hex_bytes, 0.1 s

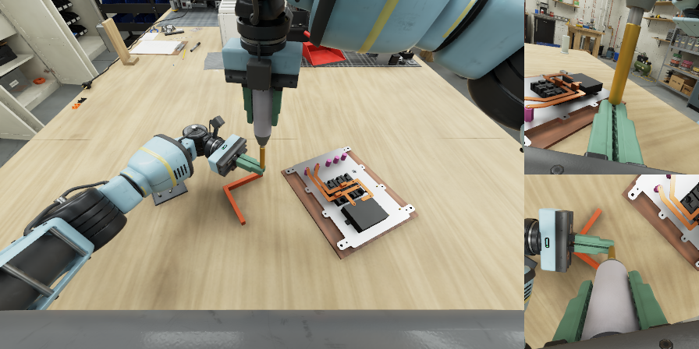R 1 227 316, 0 100 0, 99 0 -16, 36. L -6 387 320, 87 1 -50, -50 1 -87, 2. Base. Head 0 52. Camera 503, 0 79 61, 100 0 0

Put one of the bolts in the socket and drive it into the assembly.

800800800800800800D267EF8007FF800800800FFF800800800800800
